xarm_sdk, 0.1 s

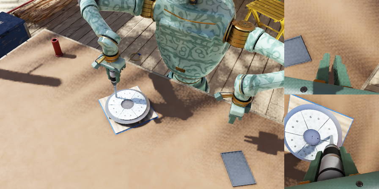R 520 -186 173, 1 1 -100, 1 -100 -1, 33. L 432 350 122, 0 1 -100, -99 -15 0, 10. Base. Camera 1157 340 976, -57 -34 -75, -51 86 0
right.set_servo_cartesian([519.9, -186.0, 172.9, -179.6, -0.4, 0.5])
right.set_gripper_position(252)
left.set_servo_cartesian([431.9, 350.2, 122.4, -180.0, 0.3, -81.5])
left.set_gripper_position(80)
base.move(0.0, 0.0, 0.0)

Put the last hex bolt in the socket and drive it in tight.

right.set_servo_cartesian([519.8, -186.4, 168.9, -179.5, -0.1, 0.4])
right.set_gripper_position(175)
left.set_servo_cartesian([432.4, 350.0, 122.2, -180.0, 0.3, -81.5])
